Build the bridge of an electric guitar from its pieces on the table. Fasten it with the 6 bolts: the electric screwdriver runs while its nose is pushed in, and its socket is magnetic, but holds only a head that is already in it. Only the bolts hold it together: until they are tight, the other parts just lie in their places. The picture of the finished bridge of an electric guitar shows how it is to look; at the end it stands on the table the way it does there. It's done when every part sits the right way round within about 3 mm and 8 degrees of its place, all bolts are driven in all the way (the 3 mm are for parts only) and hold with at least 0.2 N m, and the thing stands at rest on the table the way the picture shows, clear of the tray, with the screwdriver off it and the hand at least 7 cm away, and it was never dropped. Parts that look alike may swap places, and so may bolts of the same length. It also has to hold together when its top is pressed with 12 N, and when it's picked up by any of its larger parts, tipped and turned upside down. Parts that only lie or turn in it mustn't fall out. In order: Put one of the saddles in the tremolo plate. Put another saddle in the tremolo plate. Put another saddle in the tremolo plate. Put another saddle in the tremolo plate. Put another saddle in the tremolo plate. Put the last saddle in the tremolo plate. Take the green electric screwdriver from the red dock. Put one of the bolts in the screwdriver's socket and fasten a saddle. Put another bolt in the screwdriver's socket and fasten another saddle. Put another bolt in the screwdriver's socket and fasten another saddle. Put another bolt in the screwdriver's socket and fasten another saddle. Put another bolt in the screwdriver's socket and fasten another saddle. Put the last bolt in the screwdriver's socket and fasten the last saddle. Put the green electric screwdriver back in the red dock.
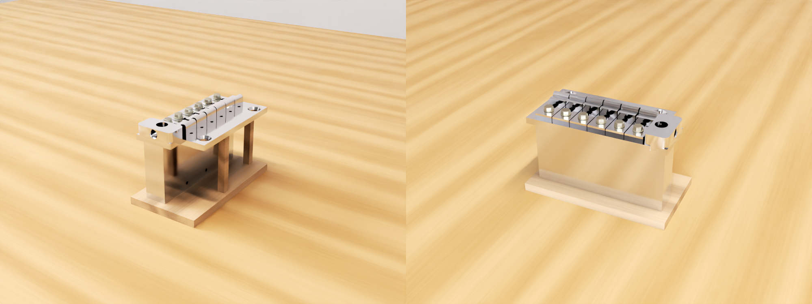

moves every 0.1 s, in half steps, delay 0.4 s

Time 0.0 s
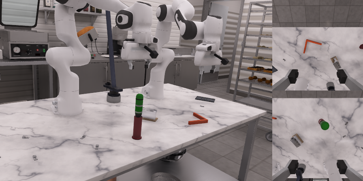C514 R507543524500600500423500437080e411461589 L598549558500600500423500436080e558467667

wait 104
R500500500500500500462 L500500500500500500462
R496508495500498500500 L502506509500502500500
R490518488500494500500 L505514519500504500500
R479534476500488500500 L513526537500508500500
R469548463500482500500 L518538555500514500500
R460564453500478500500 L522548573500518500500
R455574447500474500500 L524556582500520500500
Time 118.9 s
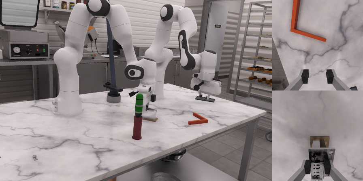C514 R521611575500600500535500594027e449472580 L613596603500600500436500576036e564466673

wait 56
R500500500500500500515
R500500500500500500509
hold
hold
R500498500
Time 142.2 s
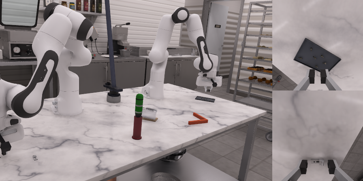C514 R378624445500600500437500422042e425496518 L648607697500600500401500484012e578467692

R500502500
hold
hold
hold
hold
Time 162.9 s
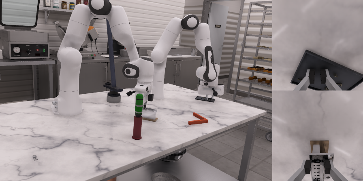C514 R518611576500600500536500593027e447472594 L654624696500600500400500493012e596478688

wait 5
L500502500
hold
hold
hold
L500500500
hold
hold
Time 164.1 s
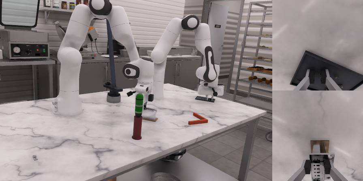C514 R518611576500600500536500593027e448472594 L654625696500600500400500493012e597479688

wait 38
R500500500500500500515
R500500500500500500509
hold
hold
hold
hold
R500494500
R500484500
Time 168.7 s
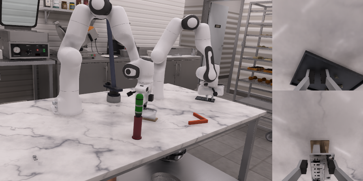C514 R518611576500600500536500593036e448472594 L654625696500600500400500493012e597479688

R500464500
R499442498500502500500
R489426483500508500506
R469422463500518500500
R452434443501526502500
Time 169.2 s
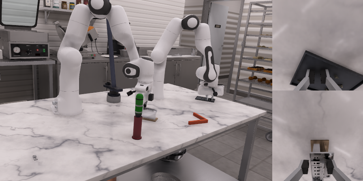C514 R518609576500600500536500593036e446471593 L654625696500600500400500493012e597479688

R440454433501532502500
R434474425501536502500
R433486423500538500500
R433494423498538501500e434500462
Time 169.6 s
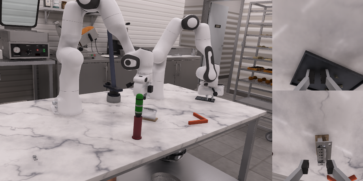C514 R515595573501600500542500591041e432464584 L654625696500600500400500493012e597479688

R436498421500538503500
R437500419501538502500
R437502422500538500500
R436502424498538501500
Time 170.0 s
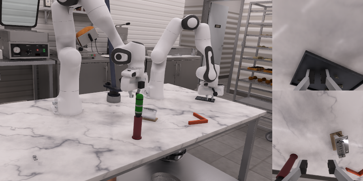C514 R502588557501600500564499577042e414462571 L654625696500600500400500493012e597479688

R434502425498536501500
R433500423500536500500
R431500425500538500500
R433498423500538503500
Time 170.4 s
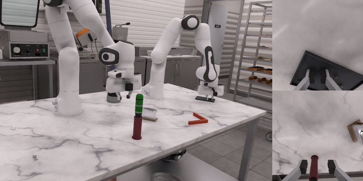C514 R488588541501600500583499556042e402462566 L654625696500600500400500493012e597479688

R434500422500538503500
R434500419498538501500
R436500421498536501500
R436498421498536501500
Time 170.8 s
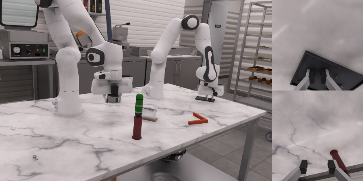C514 R472588523501600501596499528042e393463567 L654625696500600500400500493012e597479689

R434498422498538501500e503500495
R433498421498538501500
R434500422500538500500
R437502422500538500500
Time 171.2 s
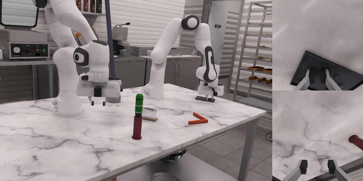C514 R460588508500600501600500505042e392463568 L654625696500600500400500493012e597479689

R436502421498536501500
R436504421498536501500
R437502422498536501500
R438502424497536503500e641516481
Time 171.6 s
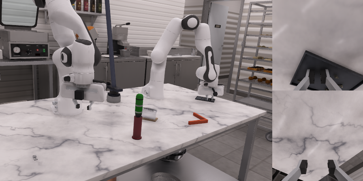C514 R446588492500600501597500476042e394463566 L654625696500600500400500493012e597479688

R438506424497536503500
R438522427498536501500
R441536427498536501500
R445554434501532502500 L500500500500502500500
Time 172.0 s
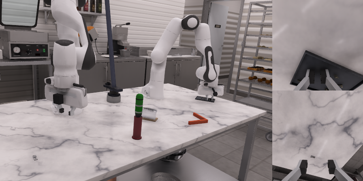C514 R432588475501600501587500451042e412463563 L654625696500600500400500493012e597479688

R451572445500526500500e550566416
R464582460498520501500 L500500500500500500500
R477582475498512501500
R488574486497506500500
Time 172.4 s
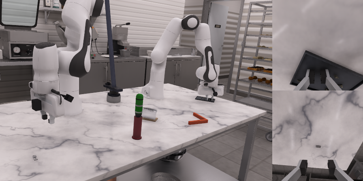C514 R419592459500600500571500429042e433471552 L654625696500600500400500493012e597479688

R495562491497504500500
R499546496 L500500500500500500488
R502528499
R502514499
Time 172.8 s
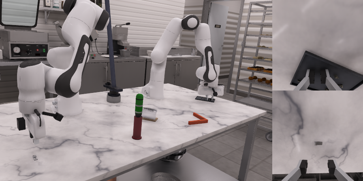C514 R411609450500600501559501419042e441485536 L654625696500600500400500494012e597479688

R502506499
hold
hold
hold
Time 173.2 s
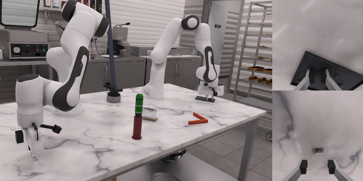C514 R410619449500600500557500418042e442491530 L654625696500600500400500494012e597479688

hold
hold
hold
hold
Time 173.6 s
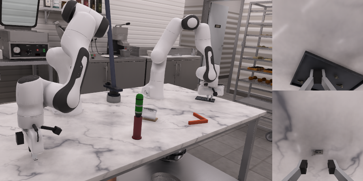C514 R410620449500600500557500418042e442491529 L654625696500600500400500494000e597479688

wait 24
L500500500500500500514
R500506500 L500500500500500500512
R498516501e508512494
R498522501 L500494500
R500522500 L500488500
R499514498 L501480502
R502508499 L500474500
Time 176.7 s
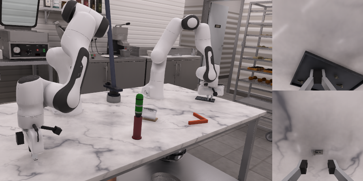C514 R410621449500600500557500418042e442493529 L654625696500600500400500494005e597479688

L502476499
R500502500 L500484500
R498502501 L498494501
L500496500
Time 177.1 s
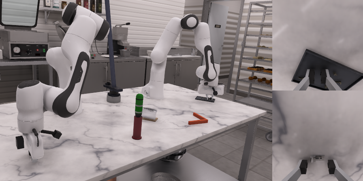C514 R410625449500600500558500418042e443495527 L654623696500600500400500494012e595477688

R500502500
hold
hold
hold
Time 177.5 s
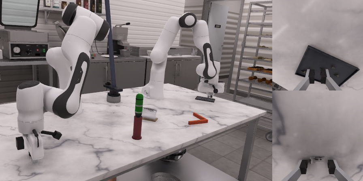C514 R410625449500600500557500418042e443495527 L654619696500600500400500494012e592475688

hold
hold
hold
hold
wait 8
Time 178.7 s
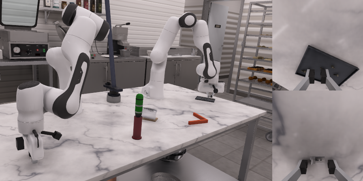C514 R410625449500600500558500418042e443495527 L654619696500600500400500494012e591475688

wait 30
R500496500 L500496500
R500488500 L500488500
R500476500 L499476498500498500500
R500462500 L497466500500494500500
R500458500 L496464501500490500500
R500464500 L491474505500480500500
L482488507500472500500
R502506499 L479498510500468500500
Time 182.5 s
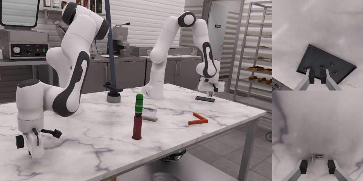C514 R410623449500600500557500418042e442493528 L654616696500600500400500493012e589473689

R500522500 L479504510500464500500
R500520500 L478510508500464500500
R500514500e509512495 L478514508500464500500e502502487
R500506500 L478516508501464502500
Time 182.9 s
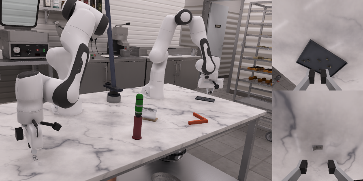C514 R410616449500600500557500418042e441489531 L652611697500600500402500479012e583469690

L480516507501466502500
L481516505500470500500
L483518504500474500500
L487518503500480500500
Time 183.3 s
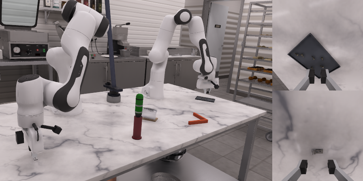C514 R410619449500600500558500418042e442491530 L647612699501600500412500453012e582469689

L491516502500486500500
L494514502
L498512501500498500500
L500506500
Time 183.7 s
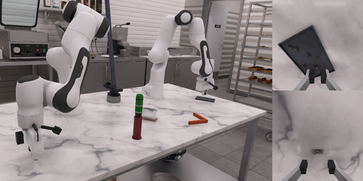C514 R410620449500600500557500418042e443492530 L643616700500600500425500434012e584470687

hold
hold
hold
hold
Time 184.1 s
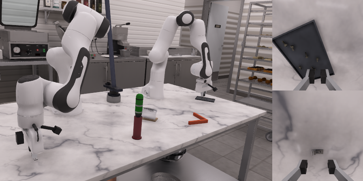C514 R410620449500600500558500418042e443492530 L642619701500600500430500429012e587472687

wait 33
R500502500 L500504500
R500512500 L501512502500504500500
R498522501 L500520503500506500500
R498524501 L498522501500506500500
R500518500 L498520501
R502510499 L500512500
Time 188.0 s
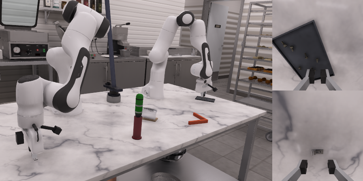C514 R410620449500600500558500418042e443492529 L642619701500600500430500429012e588472687

hold
R499502498 L503500500
L503502500
R500502500
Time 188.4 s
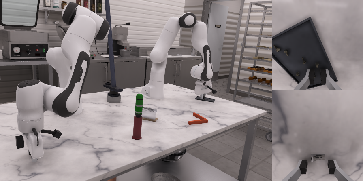C514 R410625449500600500558500418042e443495527 L641624701500600500427500432012e593476687

L500502500
R500502500 L500502500
hold
hold
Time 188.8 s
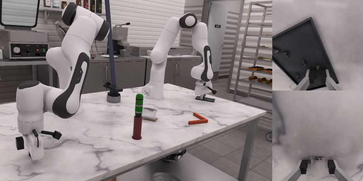C514 R410625449500600500557500418042e443495527 L642624701500600500427500432012e593476687

L500500500
hold
hold
hold
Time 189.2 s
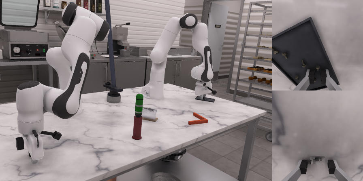C514 R410625449500600500557500418042e443495527 L642625701500600500427500432012e593476687

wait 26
R500500500500500500460 L500500500500500500488
R500500500500500500460
R500500500500500500460
R500500500500500500467
hold
hold
hold
hold
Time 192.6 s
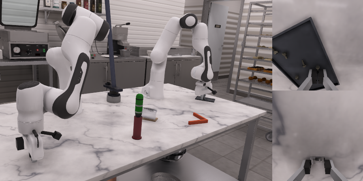C514 R410625449500600500558500418027e443495527 L642625701500600500427500432002e593476687

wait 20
R500498500
R502488499
R504474502500502500500
R510458512503504500500
R519452529506506500500
R535460554508512501500e513460552
R552476577513518500500
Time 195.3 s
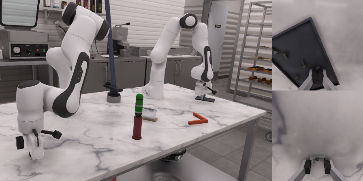C514 R410624449500600500557500418027e443495527 L642625701500600500427500432002e593476687

R563490591514520501500
R567498592514522501500e518472555
R570502590514520501500
R574502584513520502500
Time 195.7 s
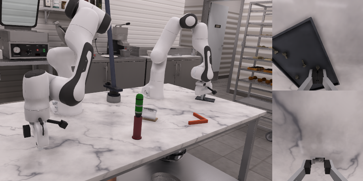C514 R416615457500600504551503414027e443487535 L642625701501600500427500432002e593476688

R578500583513518502500e510480552
R582500582511518504500
R583500577510518505500
R585500572507516505500e509488548
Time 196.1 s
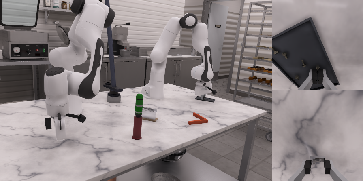C514 R430614476501599513537511408027e446480547 L642625701500600500427500432002e593476688

R586500571505514506500
R585502572504514505500
R582500575504514505500
R577500579502514506500e502492546
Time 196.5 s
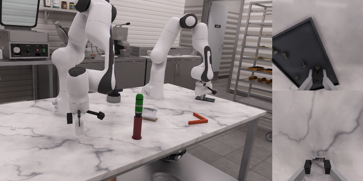C514 R450614495500598520521519404027e448475561 L642625701500600500427500432002e593476688

R574498581500514506500
R571498584498514504500
R568498584498514504500
R565496586497514505500e495494544
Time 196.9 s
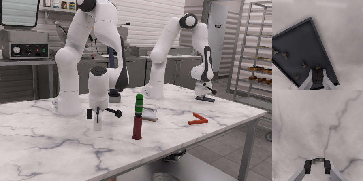C514 R465614509498598522510522403027e449474568 L642625701500600500427500432002e593476688

R561492587495514504500
R559486592494514502500
R553480594493514504500
R548478598493514504500
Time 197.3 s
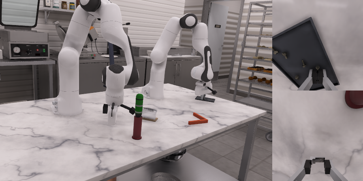C514 R480614527497598520498520402027e448472577 L642625701500600500427500432002e593476688

R550476594490516501500e469488531
R556476591489516499500
R558476587489516499500
R560478580489516496500
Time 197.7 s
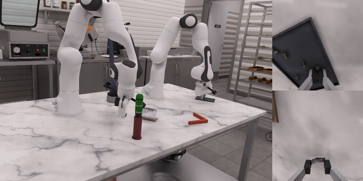C514 R492611547495599515486514402027e443469585 L642625701500600500427500432002e593476688

R558482569489516496500
R551490554492512496500
R537504537495508497500
R523518525496506498500
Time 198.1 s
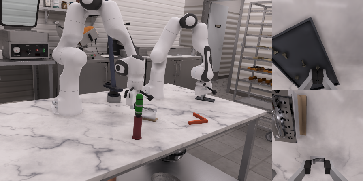C514 R504606566497600507474506404027e438467592 L642625701500600500427500432002e593476688

R510524512
R503520503
R499510498
hold
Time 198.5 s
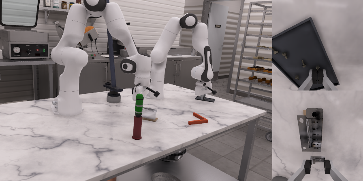C514 R514605577499600501466500406027e439469600 L642625701500600500427500432002e593476687

hold
hold
hold
hold
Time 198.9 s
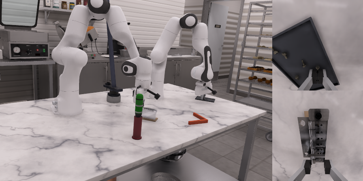C514 R514608578500600500465500406027e443472603 L642625701500600500427500432002e593476687

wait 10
R500502500
R500508500e508506512
R502512499
R503510500
R503508500
hold
R500504497
